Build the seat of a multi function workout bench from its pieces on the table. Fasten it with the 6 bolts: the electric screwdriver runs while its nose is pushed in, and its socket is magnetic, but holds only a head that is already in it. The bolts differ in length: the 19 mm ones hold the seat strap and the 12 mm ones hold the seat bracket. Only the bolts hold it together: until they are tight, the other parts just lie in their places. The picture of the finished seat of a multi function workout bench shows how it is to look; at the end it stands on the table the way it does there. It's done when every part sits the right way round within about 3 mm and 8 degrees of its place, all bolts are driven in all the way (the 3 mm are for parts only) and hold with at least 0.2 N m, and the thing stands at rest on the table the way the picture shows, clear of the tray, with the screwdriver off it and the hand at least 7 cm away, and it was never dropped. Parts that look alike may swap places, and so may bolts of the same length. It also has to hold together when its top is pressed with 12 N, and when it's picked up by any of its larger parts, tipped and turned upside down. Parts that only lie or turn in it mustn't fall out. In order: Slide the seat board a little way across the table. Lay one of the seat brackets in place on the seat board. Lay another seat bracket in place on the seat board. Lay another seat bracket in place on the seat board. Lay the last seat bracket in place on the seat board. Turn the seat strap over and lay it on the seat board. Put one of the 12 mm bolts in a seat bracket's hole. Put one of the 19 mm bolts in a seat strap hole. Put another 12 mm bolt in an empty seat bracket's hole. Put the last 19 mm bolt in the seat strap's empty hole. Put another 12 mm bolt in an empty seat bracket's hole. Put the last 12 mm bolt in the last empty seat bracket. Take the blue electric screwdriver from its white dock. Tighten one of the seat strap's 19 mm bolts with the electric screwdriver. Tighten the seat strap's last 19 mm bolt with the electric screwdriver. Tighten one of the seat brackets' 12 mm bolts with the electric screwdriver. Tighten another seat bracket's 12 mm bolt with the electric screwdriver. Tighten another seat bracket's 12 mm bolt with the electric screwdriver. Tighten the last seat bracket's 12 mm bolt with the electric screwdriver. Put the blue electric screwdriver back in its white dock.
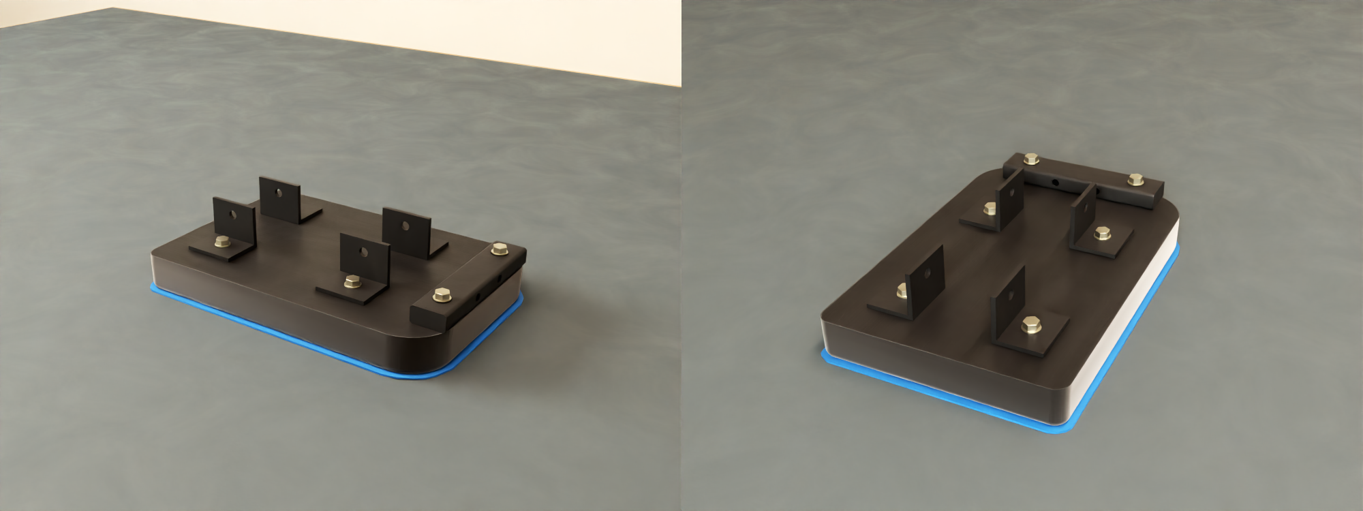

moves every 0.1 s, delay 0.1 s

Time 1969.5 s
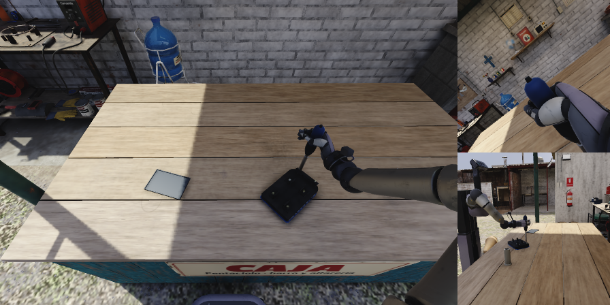C550 R556612365413500549549504587000t512540601i518539604m504539602r490539600e593557277 E500550

R496494497r500500501
R496496497r500499500
R496497496
Rr500498499
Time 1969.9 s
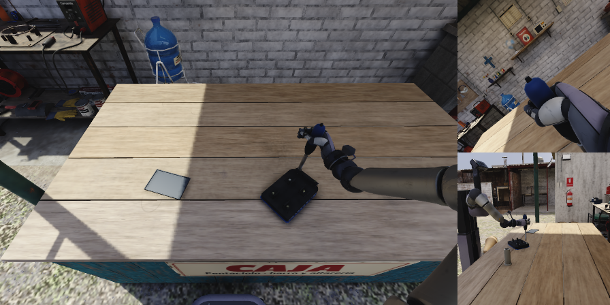C550 R555610365413500549549504587000t512540601i518539604m504539602r490539600e594556276 E500550

hold
hold
hold
hold
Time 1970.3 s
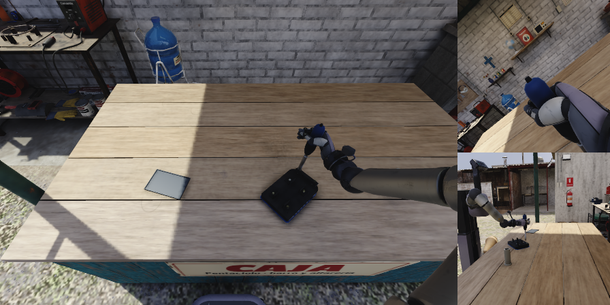C550 R555610364413500549549504587000t512540601i518539604m504539602r490538600e594556276 E500550

hold
hold
hold
hold
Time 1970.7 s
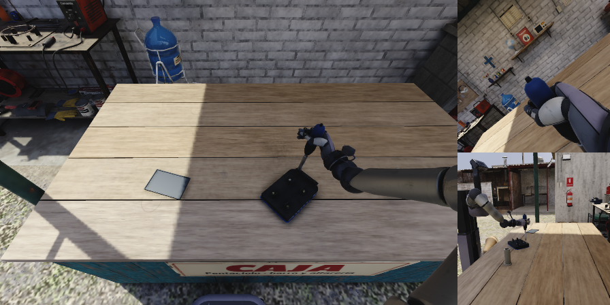C550 R555610364413500549549504587000t512540601i518539604m504539602r490538600e594556276 E500550

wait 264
R500499499
R505499499
R511499498
R516499497500501499500
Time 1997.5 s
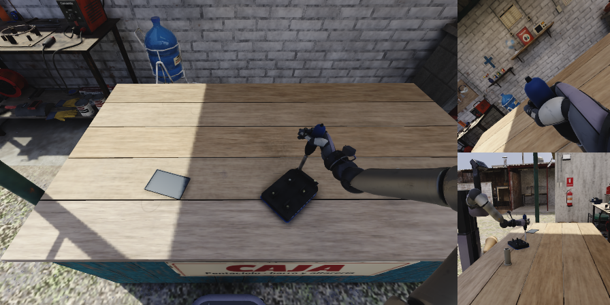C550 R556611364413500549549504587000t512540601i518539604m504539602r490538600e594556275 E500550

R517498497
R517499497
R516500497500500499500
R514504497
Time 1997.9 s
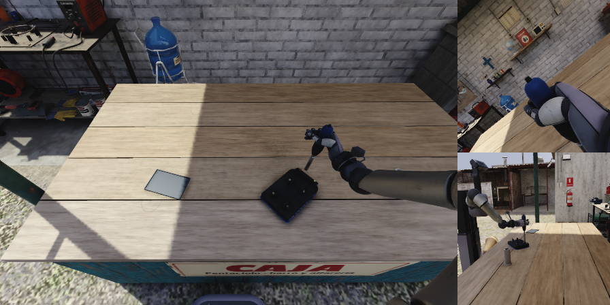C550 R562611364413500550549504587000t512540601i518539604m504539602r490538600e595556273 E500550

R510507498
R505511498
R501512498501500499500
R498512499
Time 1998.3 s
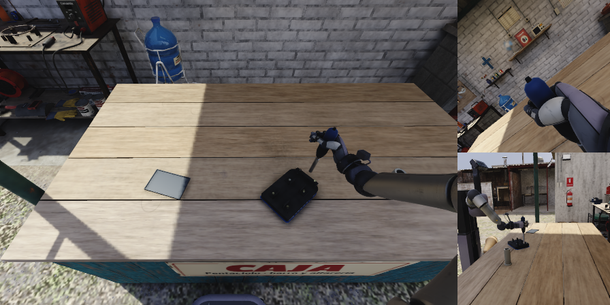C550 R565614363413500549549504587000t512540601i518539604m504539602r490538600e595558274 E500550

R498510499
R499509500
R499507499
R499504499
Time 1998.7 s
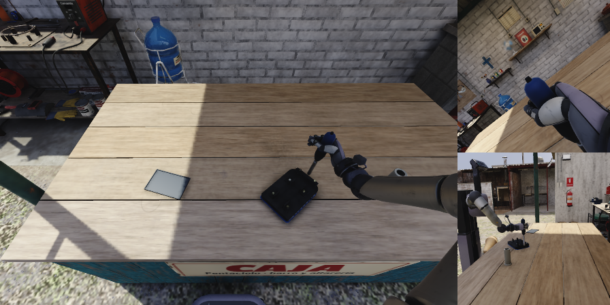C550 R565618363413500549549503587000t512540601i518539604m504539602r490538600e595561276 E500550

R499502499
hold
hold
hold
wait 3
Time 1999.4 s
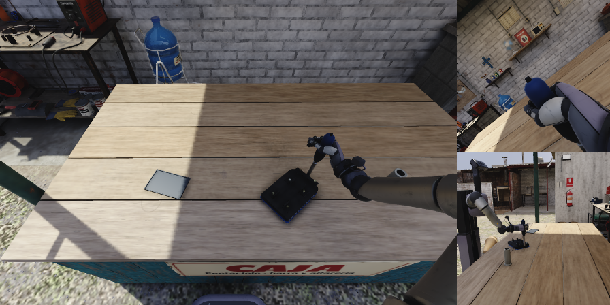C550 R565619363413500549549503587000t512540601i518539604m504539602r490538600e595561277 E500550

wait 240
R498498499
hold
hold
R498498499
R497497499
hold
R498498498
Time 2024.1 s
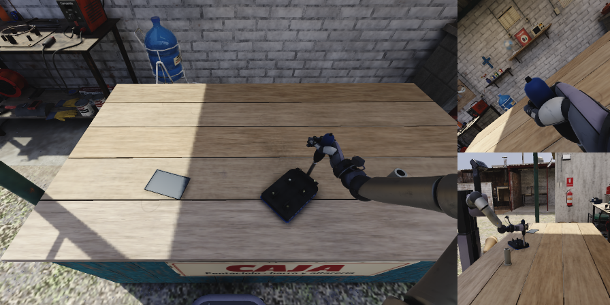C550 R565618363413500549549503587000t512540601i518539604m504539602r490538600e595561276 E500550

hold
R498499497
hold
R497498498
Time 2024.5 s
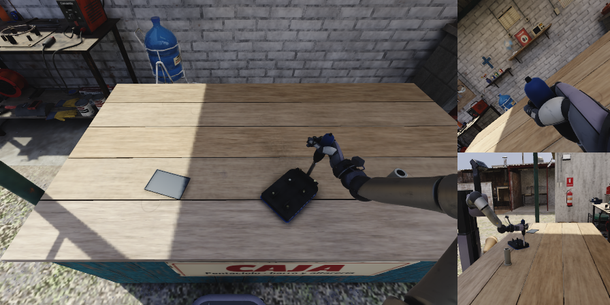C550 R564618363413500549549503587000t512540601i518539604m504539602r490538600e595561276 E500550

hold
R498499499r500499500
R498499498
hold
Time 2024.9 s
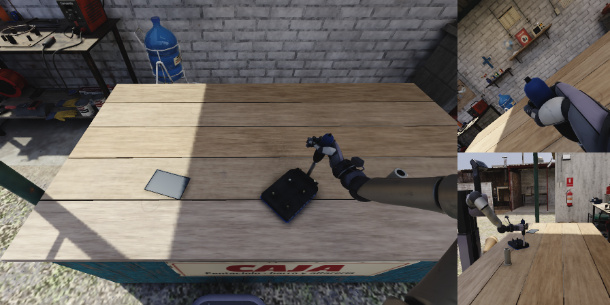C550 R564618362413500549549503587000t512540601i518539604m504539602r490537600e595561276 E500550

R498499498499500500500r500499500
Rr501498499
hold
hold
